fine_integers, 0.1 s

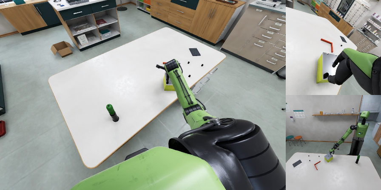R 558 -424 916, 1 0 -100, 61 -80 0, 18, tips 15 24 124, 15 71 125, 6 44 73, -10 40 66. Base. Head -22 56. Camera 116 -27 1505, 52 -21 -83, -38 -93 0
55797,-42371,91581,29761,10031,110,1845,1477,2397,12391,1516,7055,12525,610,4428,7273,-999,3984,6598,0,0,0,-3855,9772

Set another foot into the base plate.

55813,-42400,92474,29816,9868,114,1799,1497,2446,12393,1467,6933,12514,609,4329,7366,-998,3985,6609,8,0,-5,-3847,9745
